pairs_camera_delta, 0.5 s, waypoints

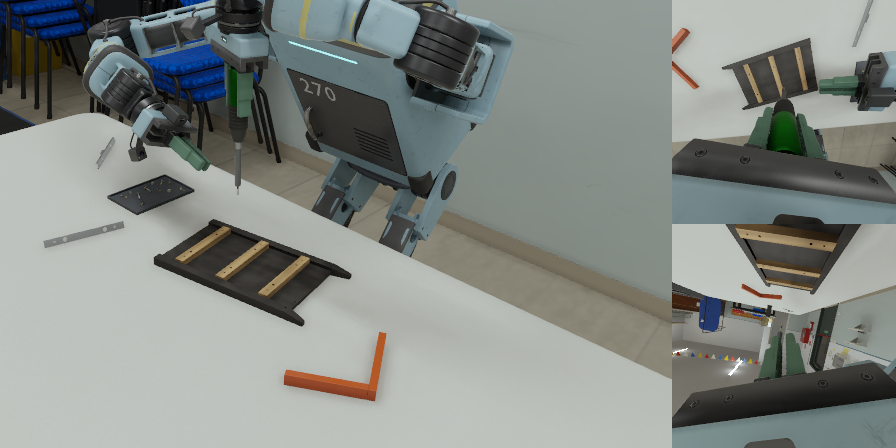R -239 -108 1231, 71 64 -29, 40 -4 91, 8. L -156 -190 1115, -8 86 50, -52 -46 72, 31. Base. Camera 1461, 8 -86 -50

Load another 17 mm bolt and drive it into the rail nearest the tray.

R: position x=-68 y=-18 z=+60 rotation rx=-11.1 ry=-50.1 rz=+25.8 grip=+1 | L: position x=-46 y=+37 z=+72 rotation rx=+0.0 ry=+0.0 rz=+0.0 grip=-31 | base forward=+0 left=+0 turn_left=+0.0
